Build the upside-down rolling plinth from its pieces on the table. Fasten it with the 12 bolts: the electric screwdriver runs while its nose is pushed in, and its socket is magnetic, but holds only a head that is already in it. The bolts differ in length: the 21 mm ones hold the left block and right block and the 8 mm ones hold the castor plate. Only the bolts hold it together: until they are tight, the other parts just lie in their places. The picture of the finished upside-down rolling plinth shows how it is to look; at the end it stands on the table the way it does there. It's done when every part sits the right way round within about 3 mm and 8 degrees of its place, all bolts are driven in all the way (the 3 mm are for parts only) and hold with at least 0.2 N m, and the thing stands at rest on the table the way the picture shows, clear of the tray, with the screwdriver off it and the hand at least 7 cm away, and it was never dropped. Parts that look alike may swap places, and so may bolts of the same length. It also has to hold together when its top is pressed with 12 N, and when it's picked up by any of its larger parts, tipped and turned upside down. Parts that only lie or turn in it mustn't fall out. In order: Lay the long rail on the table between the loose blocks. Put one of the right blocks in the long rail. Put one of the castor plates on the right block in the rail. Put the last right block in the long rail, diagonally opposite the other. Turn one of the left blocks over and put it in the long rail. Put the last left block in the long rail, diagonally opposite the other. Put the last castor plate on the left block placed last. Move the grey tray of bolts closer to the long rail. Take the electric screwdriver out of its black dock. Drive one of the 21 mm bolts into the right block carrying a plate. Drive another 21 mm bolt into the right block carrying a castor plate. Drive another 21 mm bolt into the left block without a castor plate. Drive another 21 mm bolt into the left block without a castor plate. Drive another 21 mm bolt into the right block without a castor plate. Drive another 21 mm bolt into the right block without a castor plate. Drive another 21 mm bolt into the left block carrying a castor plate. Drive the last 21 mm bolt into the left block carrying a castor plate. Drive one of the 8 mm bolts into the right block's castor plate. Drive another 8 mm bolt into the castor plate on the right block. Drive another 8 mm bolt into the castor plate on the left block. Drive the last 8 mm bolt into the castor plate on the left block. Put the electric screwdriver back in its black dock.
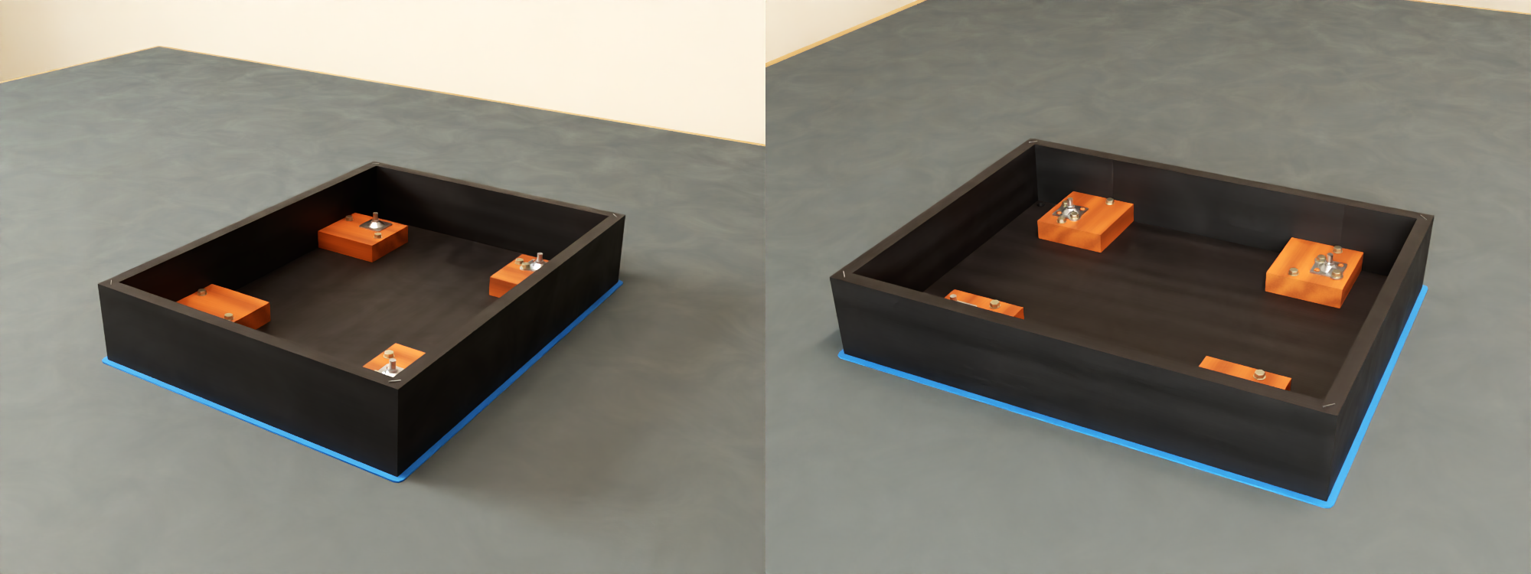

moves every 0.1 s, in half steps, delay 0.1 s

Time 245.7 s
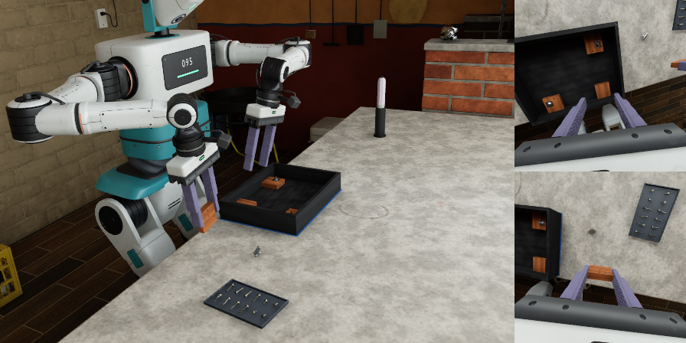C522 R467630514510598518459521411054e386562494 L497623572469595490448474419069e531564653

R553474585519464478500 L564444519481510543503
R553474585517464477500 L563442522480508541500
R553474585516464475500 L556446519482508538500
R552474583515466473500e531500498 L546456513485506531500
R553474582514468472500 L534468508489504522500
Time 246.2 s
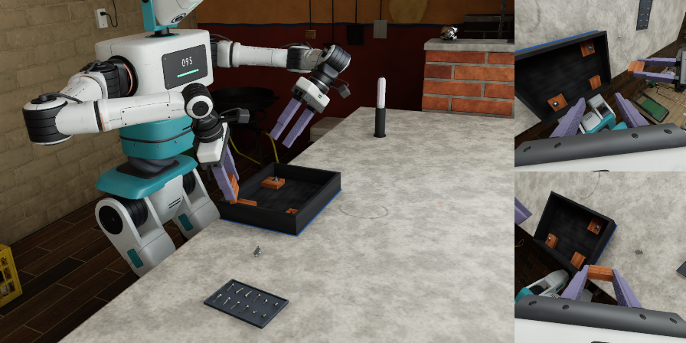C522 R482623538521590538498540408054e395564493 L513608577436574478458442430072e533570663

R556474583514468472500 L522480506492504514500
R556476583513468470500 L511490503495502507504
R559476584512468468500 L504496500499500503500
R559476584511470466500e547514506
R556478579511474466500
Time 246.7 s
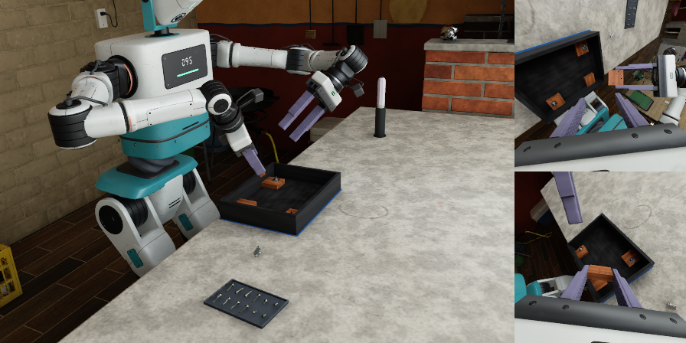C522 R498617561531577556538544419054e408567494 L517605578430568476461437433076e532571662

R551478570510478469500
R541482560508480473500
R530486545504486479500
R522490527504492486500
R514494513502496492500 L500500500500500500503
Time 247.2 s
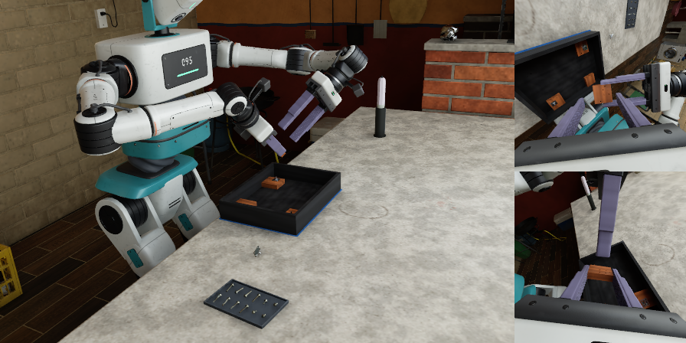C522 R508612576537566566559538429054e417572496 L517605578430568476461437433076e532571662

R506498506
hold
L500500500500500500495
hold
hold
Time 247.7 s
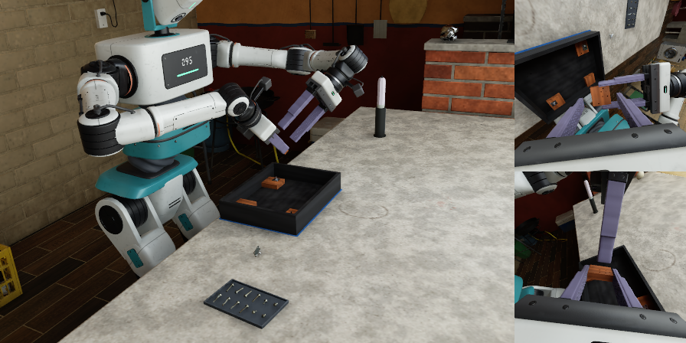C522 R509612577537565566561537430054e417572496 L517605578430568476461437433074e532571662

hold
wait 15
L495504498
L489508497
L484514495
L479520491499500498500
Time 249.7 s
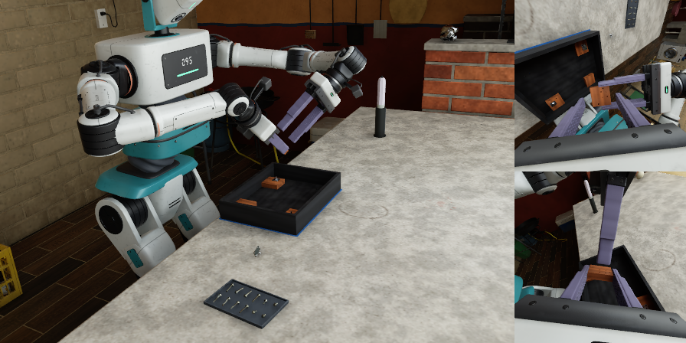C522 R509612577537565566560537430054e417572496 L515606578431568476461437433074e532572662

L476522490
L478518494
L484514495
L489510497
hold
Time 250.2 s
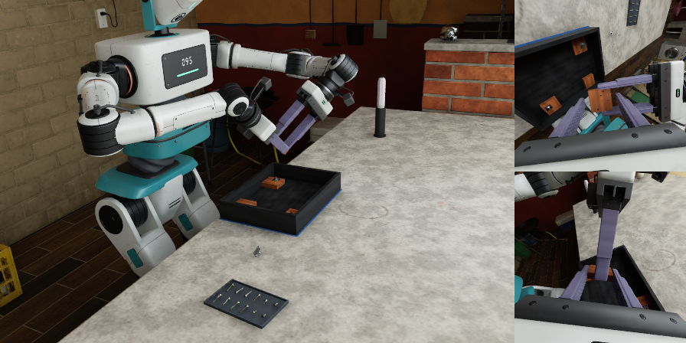C522 R509612577537565566560537430054e417572496 L510611576431568476461437433074e532575663

L497502499
L500500500500500500466
hold
hold
hold
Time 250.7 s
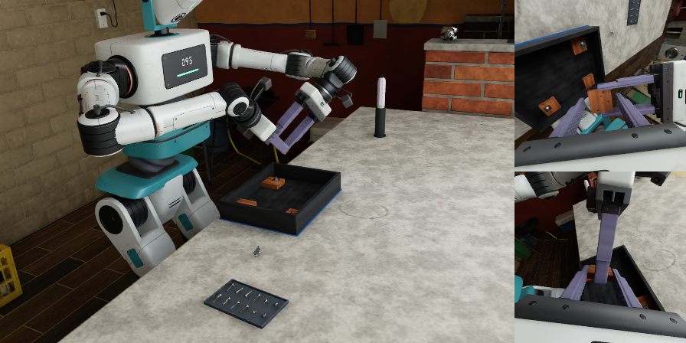C522 R509612577537565566560537430054e417572496 L509612576431568476461437433058e532575663

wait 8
R500500500500500500514
hold
hold
hold
hold
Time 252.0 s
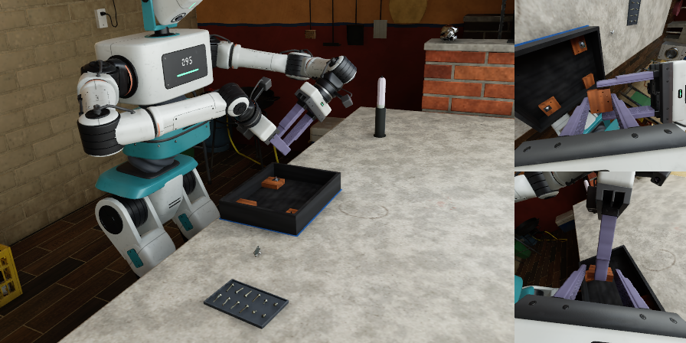C522 R509612577537565566560537430068e417572496 L509612576431568476461437433051e532575663

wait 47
R499498498
R497496495
R493490488
R489484481500500500503
R483480473498500501500
R479478463497500502496
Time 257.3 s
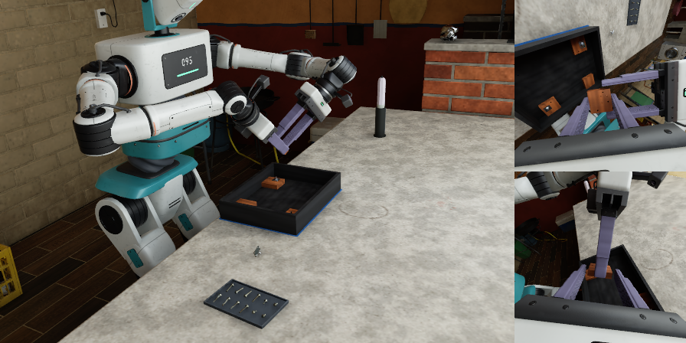C522 R507609573537565566560537429068e414571495 L509612576431568476461437433051e532575663

R479486450492502507500 L500502500503498501500
R481500437485504513487 L503504501507494501500
R481522426478506517500 L505506502513488499500
R478544416471508521494 L508508502522480499500
R476558405465510524500 L512512505530470499500
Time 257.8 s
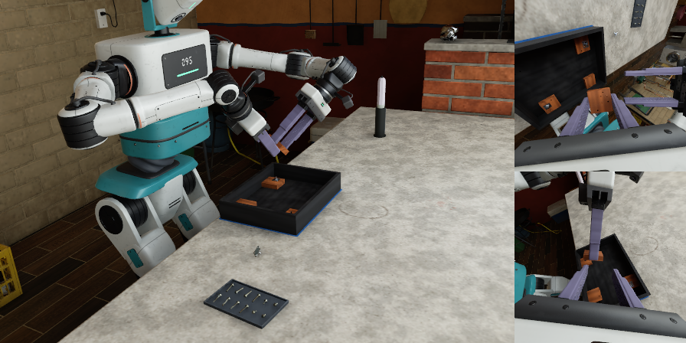C522 R501610556532577555554533422052e409566494 L510613576433570477466442426051e532574663

R478562400462512526493 L515514506537464500500
R481562401460512527500e517480502 L516516507541458500500
R481558401459512525495 L516514507543456499500
R480552403460512523500 L518514508540454498500
R477552407462512522496 L520516507540452498500
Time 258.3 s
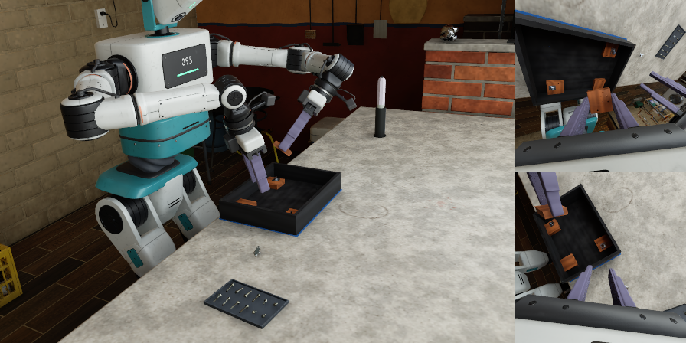C522 R495627529515597520538513409040e413562495 L514617578441579481499475403051e533568664

R482558419467510519500 L520516507538452499500
R488566433474508515500 L519514505537452497500
R492566454481506511500 L518514508536450495500
R496558472487504505500 L518514508534450495500
R498544488 L520516507532448496500e501476502
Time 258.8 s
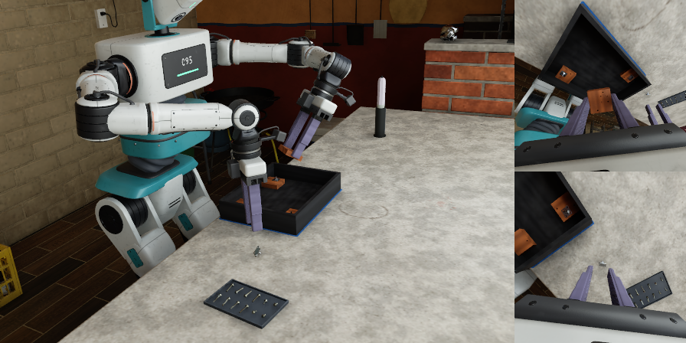C522 R491643510501600495530495405036e418566496 L519621580452587485545509411051e533563664

R498530497 L520514507532446496500
R497516499 L518514508529446495500
L518516508528446493500
L519516510527446494500
L518514508526444492500
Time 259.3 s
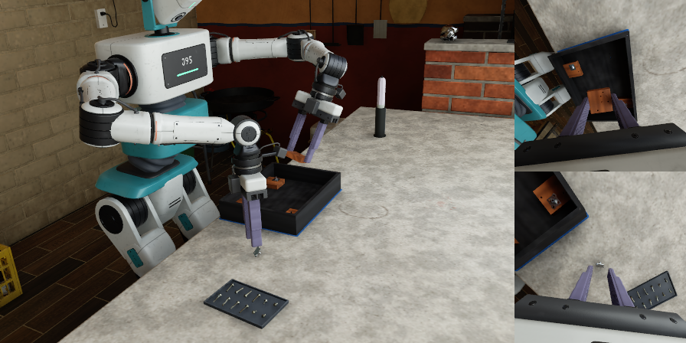C522 R491649509501600493530493405036e418567496 L524625583463592489583527451051e533558663

L520512507525444491500
L520510507523444492500
L518512508521442493500
L518514508517442490500e496478497
Re503494501 L518514508517442490500
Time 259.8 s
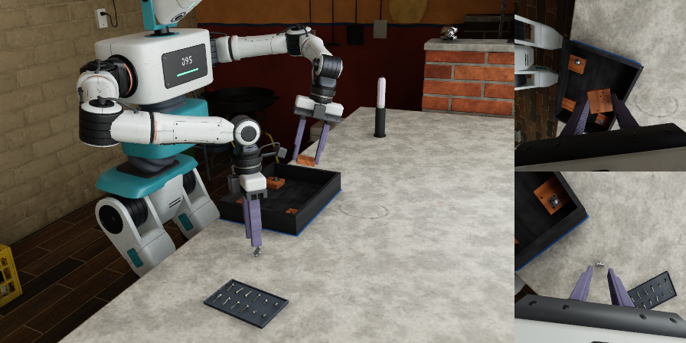C522 R491649509501600493530493405036e418568496 L529628585476597493597525507051e532553663

L520512507517442490500e498484492
L521512504514440488500
L518518508512440489500
L521514509511442487500
L517518509509444488500
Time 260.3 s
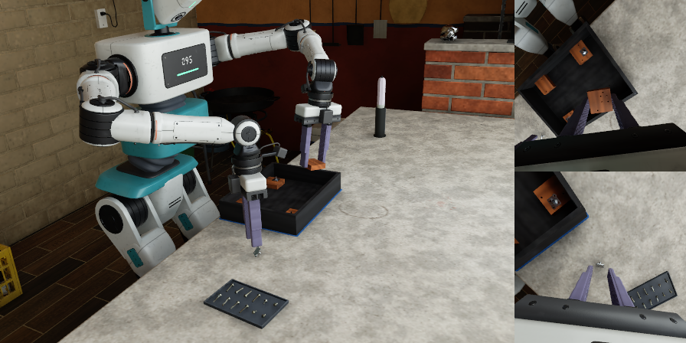C522 R491649509501600493530493405036e418567496 L535632586489599496578511562051e532549661

L515524506508452489500
L514534504505462493500
L509544504504474495500
L506552503503486496500
L504554503501494497500
